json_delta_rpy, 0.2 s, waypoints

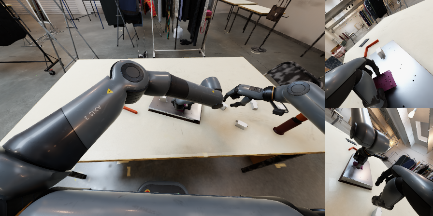R 519 -327 129, 22 26 -94, 60 72 34, 15, tips 16 24 124, 26 69 125, 6 44 75, -13 40 66. L 540 -90 41, 2 2 -100, -14 -99 -2, 22, tips 18 -19 108, 26 -71 109, 6 -44 70, -13 -40 62. Base. Camera 127 3 537, 64 2 -77, 4 -100 0

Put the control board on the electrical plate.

{"right": {"thumb": {"thumb_x": 0.1, "thumb_y": 0.0, "thumb_z": 0.0}, "index": {"index_x": -0.4, "index_y": 0.1, "index_z": 0.0}, "middle": {"middle_x": 0.0, "middle_y": 0.2, "middle_z": -0.6}, "ring": {"ring_x": -0.1, "ring_y": 0.0, "ring_z": 0.1}}, "left": {"position": {"x": -0.2, "y": -0.3, "z": -1.3}, "rotation": {"roll": 0.2, "pitch": -3.7, "yaw": -0.8}, "grip": 0.21, "thumb": {"thumb_x": 0.1, "thumb_y": -0.2, "thumb_z": -0.6}, "index": {"index_x": 0.0, "index_y": 2.3, "index_z": -0.6}, "middle": {"middle_x": 0.0, "middle_y": 0.0, "middle_z": 0.8}, "ring": {"ring_x": 0.1, "ring_y": 0.0, "ring_z": -0.1}}}
